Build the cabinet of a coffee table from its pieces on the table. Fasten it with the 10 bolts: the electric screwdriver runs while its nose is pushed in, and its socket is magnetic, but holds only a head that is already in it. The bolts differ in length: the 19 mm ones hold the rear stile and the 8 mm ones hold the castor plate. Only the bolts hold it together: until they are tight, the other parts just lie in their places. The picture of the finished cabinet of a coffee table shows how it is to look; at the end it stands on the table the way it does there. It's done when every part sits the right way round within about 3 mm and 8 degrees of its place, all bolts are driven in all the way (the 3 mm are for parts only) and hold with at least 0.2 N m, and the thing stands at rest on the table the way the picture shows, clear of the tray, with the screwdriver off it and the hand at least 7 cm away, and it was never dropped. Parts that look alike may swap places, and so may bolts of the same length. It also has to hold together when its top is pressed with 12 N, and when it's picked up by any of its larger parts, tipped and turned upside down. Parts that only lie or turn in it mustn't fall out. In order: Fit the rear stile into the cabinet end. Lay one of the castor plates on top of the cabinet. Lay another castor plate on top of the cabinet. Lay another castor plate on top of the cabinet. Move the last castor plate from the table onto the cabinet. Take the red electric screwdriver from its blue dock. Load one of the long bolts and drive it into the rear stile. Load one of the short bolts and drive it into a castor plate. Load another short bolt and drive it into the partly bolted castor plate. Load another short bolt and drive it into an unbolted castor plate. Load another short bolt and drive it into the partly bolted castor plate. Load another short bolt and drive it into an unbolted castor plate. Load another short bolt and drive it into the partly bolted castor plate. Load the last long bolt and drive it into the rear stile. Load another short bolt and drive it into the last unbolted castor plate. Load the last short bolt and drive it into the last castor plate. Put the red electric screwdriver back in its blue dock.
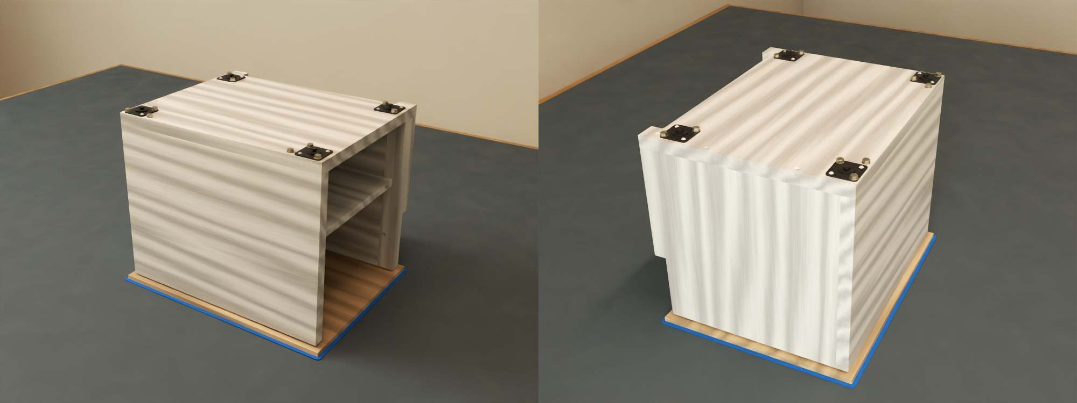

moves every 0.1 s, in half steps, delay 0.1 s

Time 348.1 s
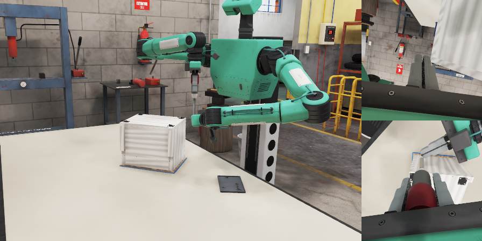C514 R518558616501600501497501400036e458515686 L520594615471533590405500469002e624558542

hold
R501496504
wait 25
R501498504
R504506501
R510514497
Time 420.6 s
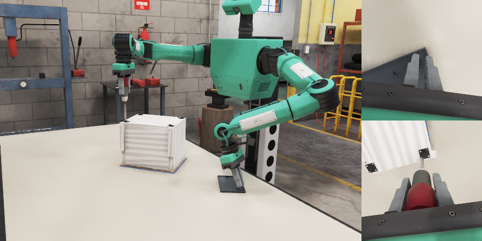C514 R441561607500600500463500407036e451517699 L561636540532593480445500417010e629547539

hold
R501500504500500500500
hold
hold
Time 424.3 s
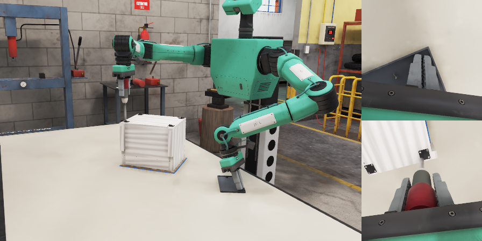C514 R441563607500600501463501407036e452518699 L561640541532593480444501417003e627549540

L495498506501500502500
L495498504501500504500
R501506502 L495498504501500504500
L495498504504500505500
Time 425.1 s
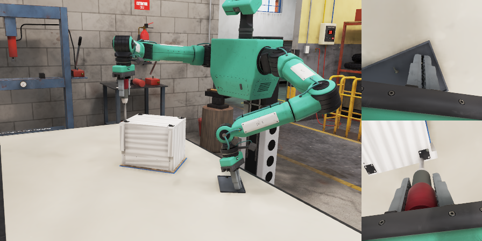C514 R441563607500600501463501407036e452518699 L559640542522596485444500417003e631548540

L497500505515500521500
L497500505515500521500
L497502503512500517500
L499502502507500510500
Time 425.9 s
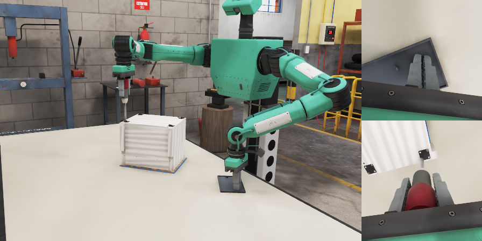C514 R441563607500600501463501407036e452518699 L558641543506600496444501417003e639546541

R501506502
hold
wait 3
L501494502
L501488502
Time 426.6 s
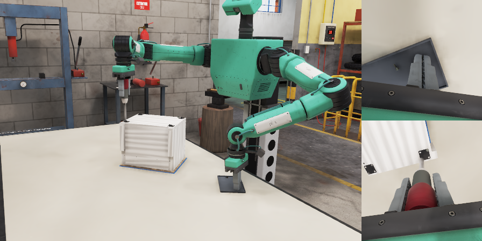C514 R441563607500600501463501407036e452518699 L559641543506600497444501417002e639546541

L498478501
L499470502
L499472502
L501480504
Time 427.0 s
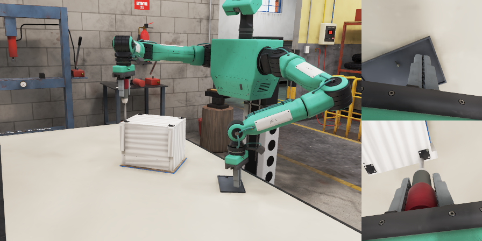C514 R441563607500600501463501407036e452518699 L558636543506600496444501417002e641545541

L501490502
hold
hold
hold
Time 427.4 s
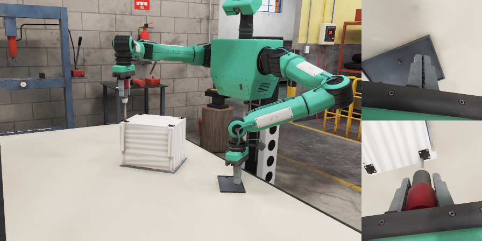C514 R441563607500600501463501407036e452518699 L559635543506600496444501417002e641544541

hold
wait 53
L499496504
R501502504 L497492511503500503500
R501496504 L493488519506502505500
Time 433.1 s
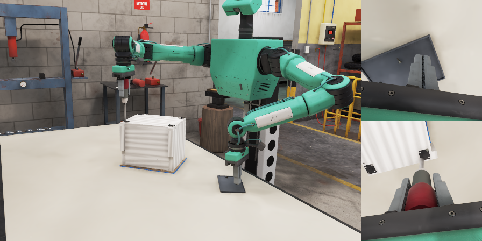C514 R441563607500600501463501407036e452518699 L558635543506600497444501417002e641544541

R501486504 L487482533511504507500
R505476503 L477474549516504512500
R516466504500498500500 L468466566522506518500e504492499
R533456507498494501500 L464458580528508525500
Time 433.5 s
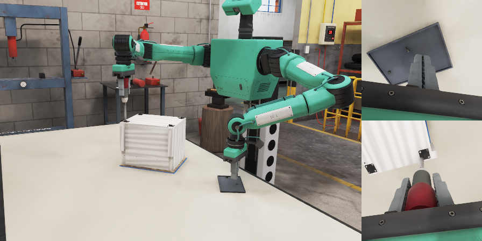C514 R441561607500600501463501407036e452518699 L555632549501600504442504419002e642544541

R555466508500490500500 L459454586533508527500
R572476509499486498500 L458454588537510531500
R589488510499482498500 L456452589540512534500
R600492513500480500500 L455450591541510538500
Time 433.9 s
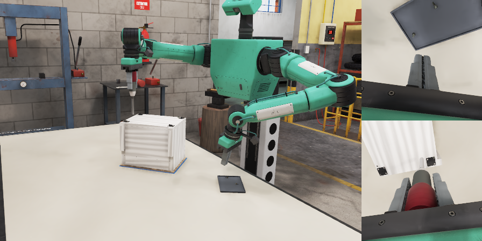C514 R452555608500600501469501405036e452515700 L547623567482595527436510424002e645543541

R607492515500480500500 L454450589541510540500
R610490517499480498500 L454452589539510540500e497518503
R609492515499480498500 L453454592539508540500
R609494515501478498500 L451454594540506542500
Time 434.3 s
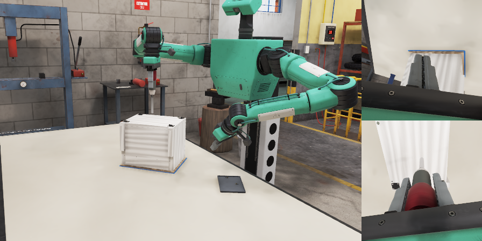C514 R477553611500600500486500401036e452514699 L535611588459571557426510434002e646547543

R607494513502478499500 L453456592538506543500
R608492511500478500500 L454454589538506541500
R605494510499480498500 L458452580533504538500
R601498509499482498500e521492460 L467454569527502534500
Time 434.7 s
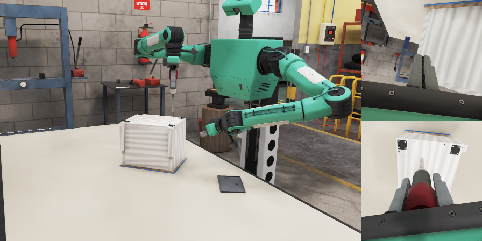C514 R500552613500600501502501400036e455513692 L525602606446538575420505440002e642559545

R583504510500484500500 L476462551520500523500
R566508511500486500500 L484468536515500516500
R543514510 L492478521
R525518507499496498500 L497488509503500503500
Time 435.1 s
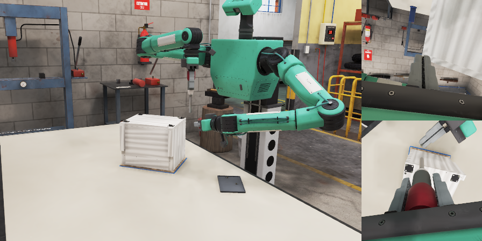C514 R516554615500600501513501401036e459513686 L520594616442519579420500441002e640567548

R510514505 L499494504
R503510503500498500500
R501504502
hold
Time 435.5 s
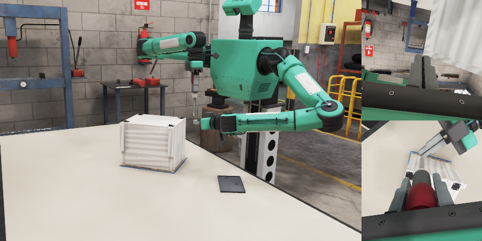C514 R518558615501600501514501401036e459515686 L520593616441518579420500440002e640567548

hold
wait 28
R503500503
R508506506
R510510505
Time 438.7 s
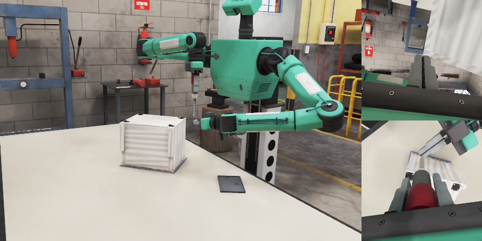C514 R519558615501600501514501401036e459515685 L520593616441518579420500440002e640567548

R506510505
R501508504
R499508504
R501504504500510500500
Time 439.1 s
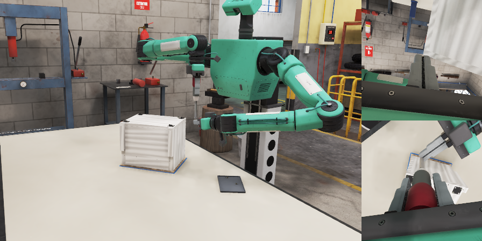C514 R520561615501600501514501401036e459517685 L520593616441518579420500440002e640567548

R501502504500532500500
R501502504500552500500
R501502502500562500500
R501500502501564502500
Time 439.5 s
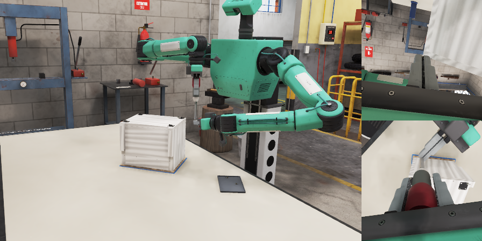C514 R520561616501600501487501401036e459516685 L520594616441518579420500440000e640567548

R501500504501566502500
R501500504498566501500
R499500504498566501500
R499498502500566500500
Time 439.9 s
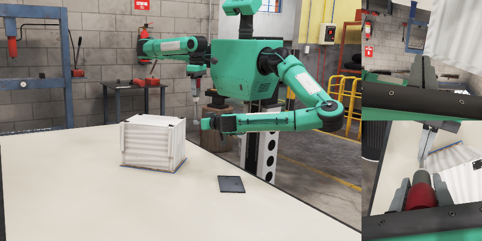C514 R520562616501600501447501415036e459515685 L520594616441518579420500440001e640567548

R501498502500566500500
R501498502501566502500
R501498502499566502500
R501498504499548502500
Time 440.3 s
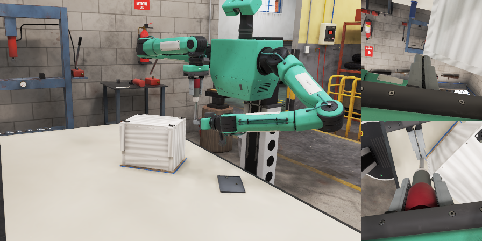C514 R519562615501600501410502456036e459513686 L520593616441518579420500440002e640567548

R501498504498510501500
R501500504500488500500
R501498504500488500500
hold
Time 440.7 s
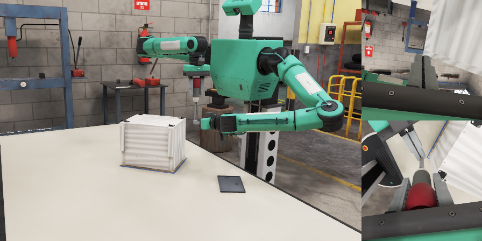C514 R519562616501600501407501464036e459512686 L520594616441518579420500440002e640567548

hold
hold
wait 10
L501498502500500500515
L501498502500500500508
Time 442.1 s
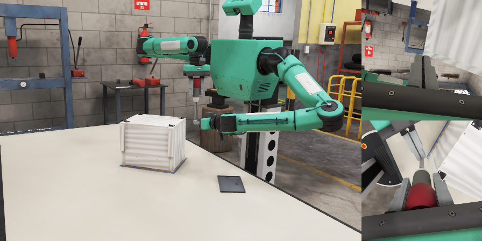C514 R520562616501600501407501462036e459513686 L520593616441518579420500440003e640567548

hold
R499490504 L504498499
R497484505 L510500493498500501500
R490474509500502500500 L516504485492502507500
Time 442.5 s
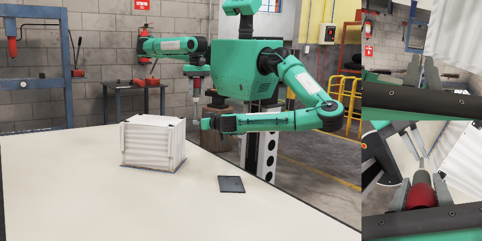C514 R519561616501600501407501462036e459512686 L520593615441518579420500440010e641567548

R479466513500506500500 L518508478485506513500
R458460521498510501500 L523514472473510521500e516482497
R440458529498512501500 L526518469461514529500
R425464535500516500500 L525524467449520539500
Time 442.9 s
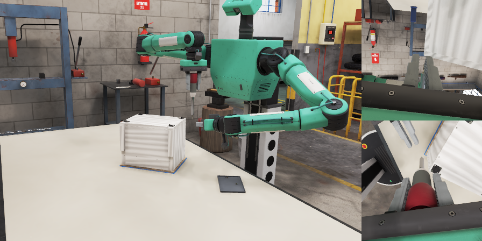C514 R513554619501600500406501467036e455508694 L525596610443523579418481446010e646563548

R416476538500518500500 L522530468441526545500
R407486543500520500500 L522532468436532549500
R403492546500520500500 L522532468436536549500
R406496548500520500500 L522532470437540548500
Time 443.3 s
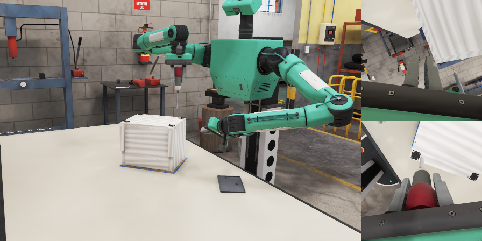C514 R496550625501600500402501479036e450508706 L529602603448538576422442476010e648562548

R404498548501520502500 L524532470437544548500e501488498
R404498548501520502500 L524532468439548546500
R407500543500520500500 L522532468440550543500
R417506538500516500500 L522532468442554543500
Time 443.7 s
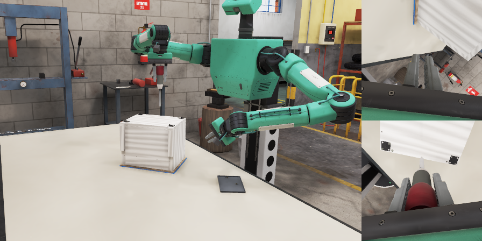C514 R473550636501600500400501495036e446511725 L534610595456557569454420537010e650559548

R434510531500514500500 L524530468446558542500
R456512520499510502500 L525528467447560539500
R473512515499506502500 L525528467448564537500
R488510508500502500500 L524528468452566536500
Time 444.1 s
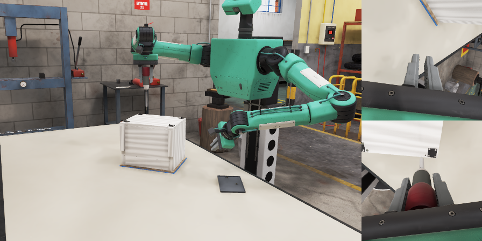C514 R460553641501600500400501504036e445513732 L539616589464570561496433574010e650559548

R495508506 L522530468454570533500
L524530468455572531500e488498495
L524530468458572527500
L524530468461572524500
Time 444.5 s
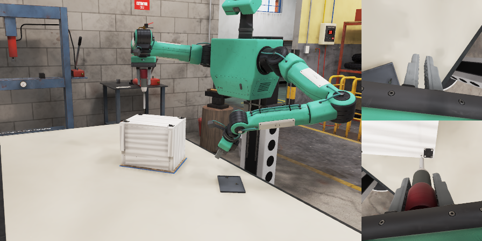C514 R459555642501600500400501505036e445514733 L544623581474582551550467580010e649558547

L522530470465570521500
L520532475471560515500
L515532481478548511500
L509530489486532509500
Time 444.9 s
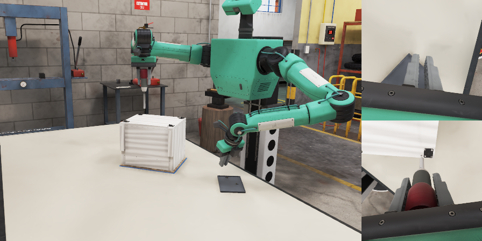C514 R459555642501600500400501505036e445514733 L549631574485591538589496546010e648559547

L505526494491516505500
L502518499496506501500
L501510502498502501500
L501504502
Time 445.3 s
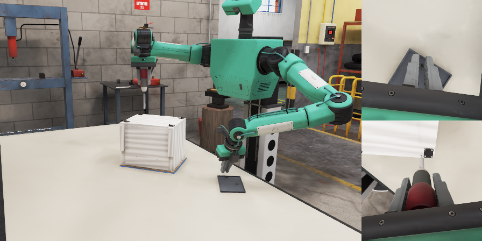C514 R459555641501600500400501505036e445514733 L549635573486593535594501535010e647560547

hold
L501498502
hold
hold
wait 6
